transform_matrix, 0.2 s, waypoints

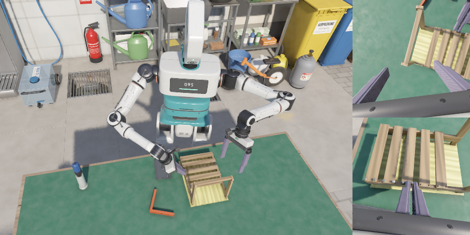R 423 3 71, -12 55 -82, 98 21 0, 6. L 489 234 280, 29 -12 -95, -77 -62 -16, 116. Base. Camera 1306 -53 1395, -71 0 -71, -5 100 4
right matrix: -0.175 0.977 -0.122 0.423 0.804 0.214 0.554 0.003 0.568 -0.001 -0.823 0.071; gripper: 0.006
left matrix: 0.566 -0.772 0.290 0.489 -0.779 -0.616 -0.119 0.234 0.270 -0.158 -0.950 0.280; gripper: 0.116
base: 0.000 0.000 0.000

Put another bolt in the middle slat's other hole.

right matrix: -0.176 0.977 -0.123 0.423 0.805 0.214 0.554 0.003 0.567 -0.001 -0.824 0.070; gripper: 0.000
